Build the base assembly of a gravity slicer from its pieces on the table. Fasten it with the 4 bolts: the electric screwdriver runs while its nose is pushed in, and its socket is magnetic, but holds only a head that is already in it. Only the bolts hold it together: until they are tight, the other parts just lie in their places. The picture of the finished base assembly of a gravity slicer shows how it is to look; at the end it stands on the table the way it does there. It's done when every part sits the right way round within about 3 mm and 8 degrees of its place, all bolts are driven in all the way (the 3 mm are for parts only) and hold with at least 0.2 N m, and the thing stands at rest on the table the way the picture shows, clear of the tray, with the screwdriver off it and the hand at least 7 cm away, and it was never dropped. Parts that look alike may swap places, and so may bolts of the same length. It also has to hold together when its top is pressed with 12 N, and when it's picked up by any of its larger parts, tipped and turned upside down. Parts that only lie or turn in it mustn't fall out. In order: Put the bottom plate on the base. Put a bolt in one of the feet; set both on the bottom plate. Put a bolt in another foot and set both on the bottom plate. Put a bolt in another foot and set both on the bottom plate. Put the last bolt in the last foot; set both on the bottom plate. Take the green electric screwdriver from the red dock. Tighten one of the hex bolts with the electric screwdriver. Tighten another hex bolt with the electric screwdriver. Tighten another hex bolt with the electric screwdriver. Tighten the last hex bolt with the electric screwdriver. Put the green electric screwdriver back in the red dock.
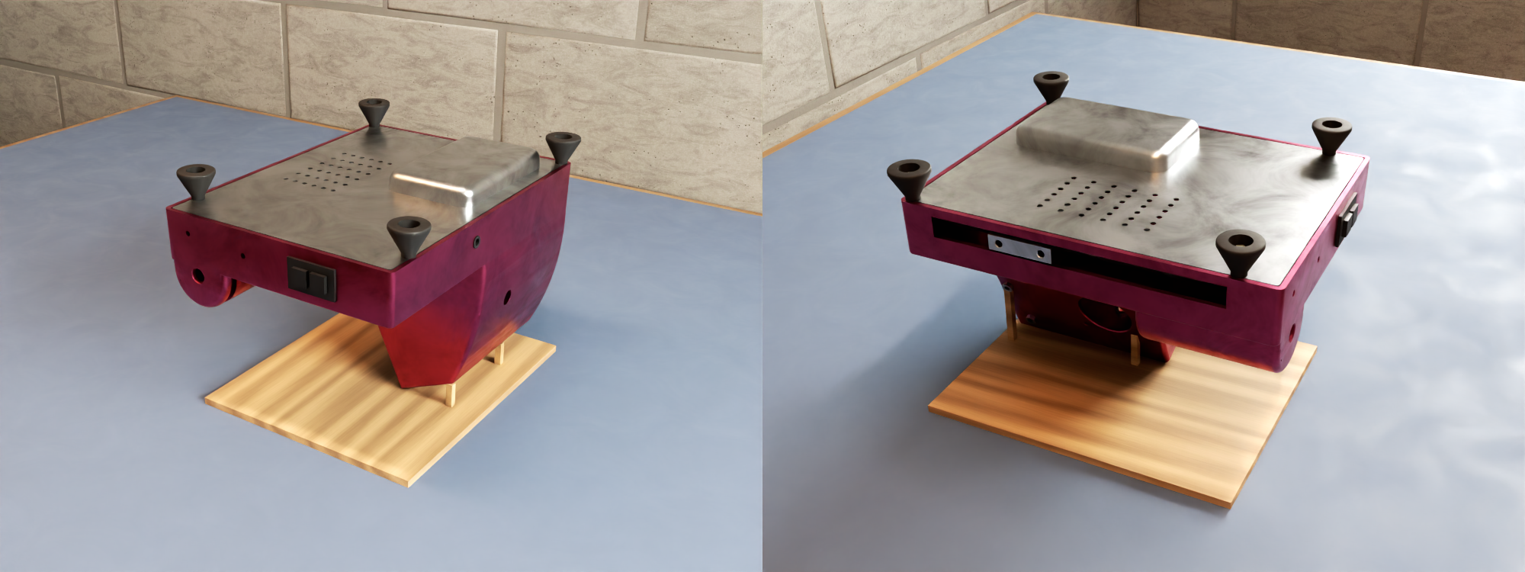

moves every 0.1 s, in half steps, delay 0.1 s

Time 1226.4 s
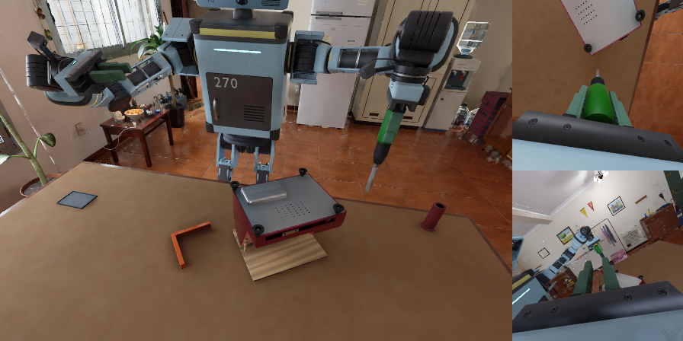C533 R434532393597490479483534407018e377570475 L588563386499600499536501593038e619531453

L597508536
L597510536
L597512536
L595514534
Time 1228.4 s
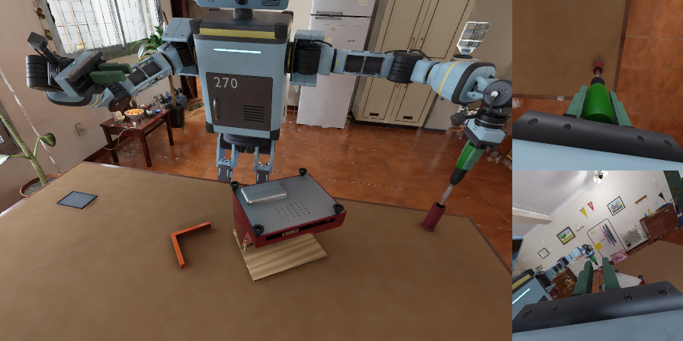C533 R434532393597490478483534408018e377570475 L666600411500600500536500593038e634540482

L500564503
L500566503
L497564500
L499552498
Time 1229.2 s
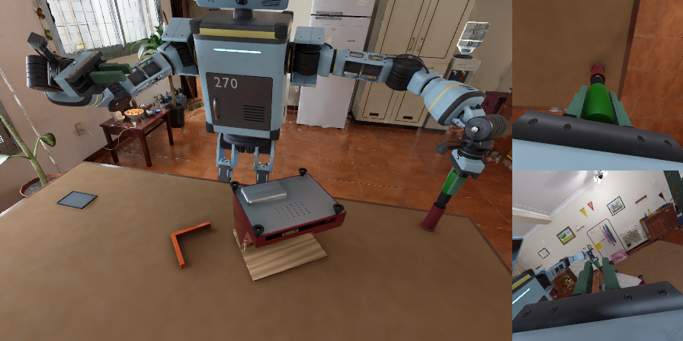C533 R434532393597490479483534407018e377570475 L665621411500600499536501593038e633544478

hold
hold
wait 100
L500500500
L500502500
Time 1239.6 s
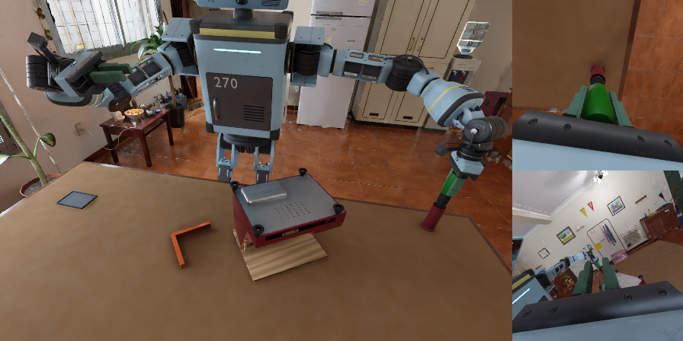C533 R434532393597490479483534408018e377570475 L665622411500600500536501593038e633544477

L500502500
L500502500500500500517
hold
hold
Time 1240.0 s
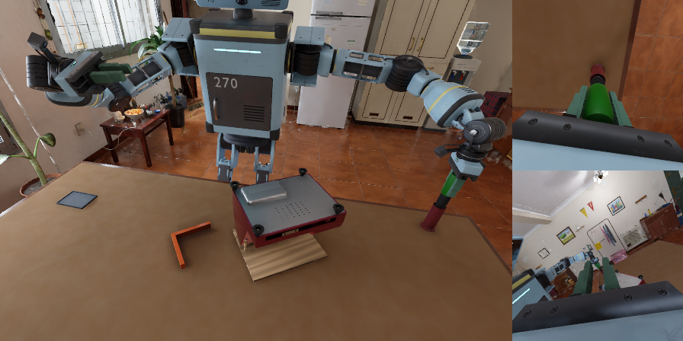C533 R434532393597490479483534407018e377570475 L665622411500600500536500593052e633544477

hold
hold
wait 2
L500490500
L500476500
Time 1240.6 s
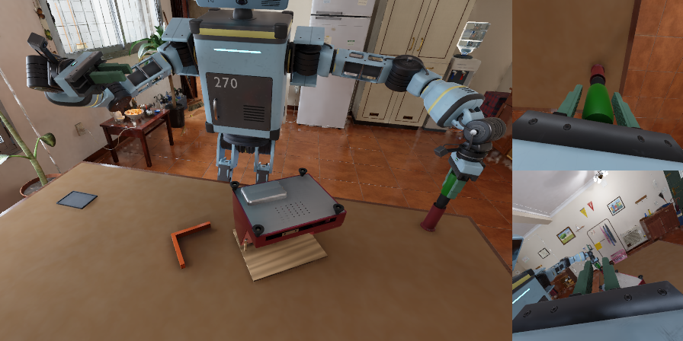C533 R434532393597490478483534408018e377570475 L665622411500600500536500593055e633544477

L500452500
L499430498
L500414500
L500410500
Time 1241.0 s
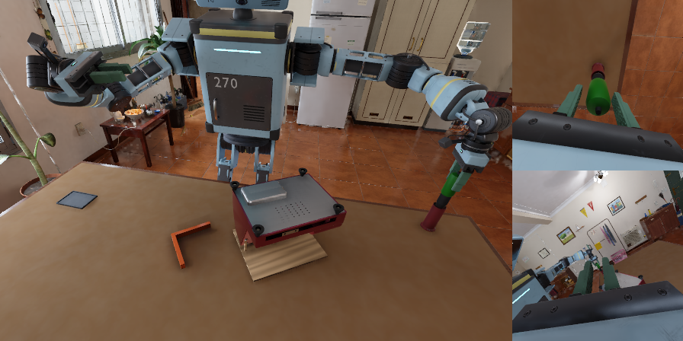C533 R434532393597490479483534407018e377570475 L665610411500600499536501593055e634541481

L500420500
L500434500
L501452502
L501470502
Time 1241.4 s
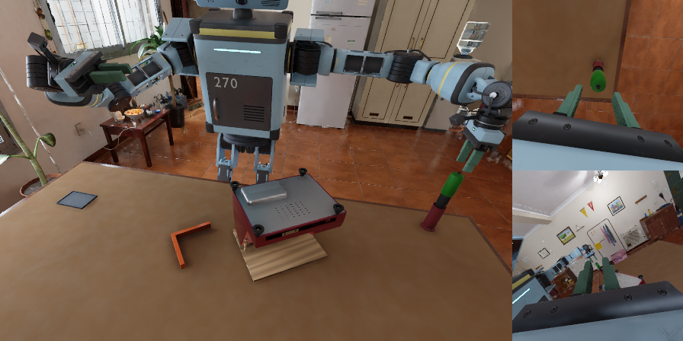C533 R434532393597490479483534408018e377570475 L665594411500600499536501593055e635540482

L500486500
hold
hold
hold
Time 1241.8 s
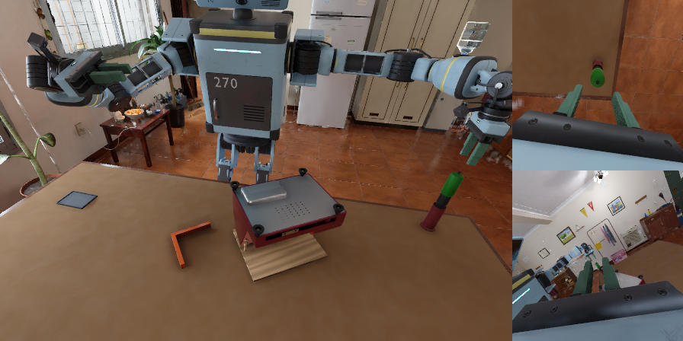C533 R434532393597490479483534408018e377570475 L666591411500600500536500593055e634539482

hold
hold
hold
hold
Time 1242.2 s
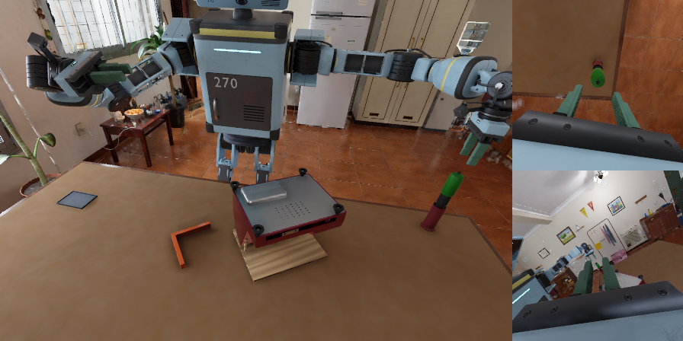C533 R434532393597490479483534408018e377570475 L665591411500600500536500593055e634539482

hold
hold
hold
hold
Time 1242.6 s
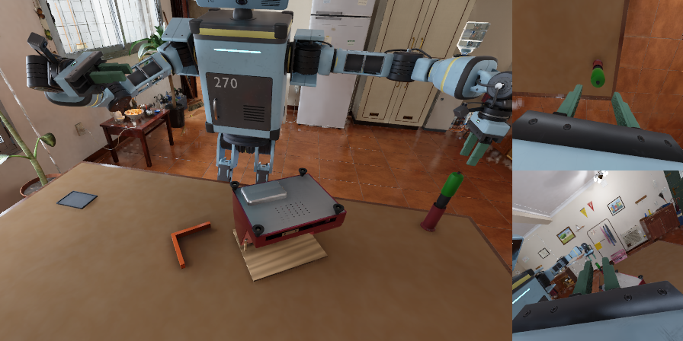C533 R434532393597490479483534408018e377570475 L665591411500600500536500593055e634539482

done
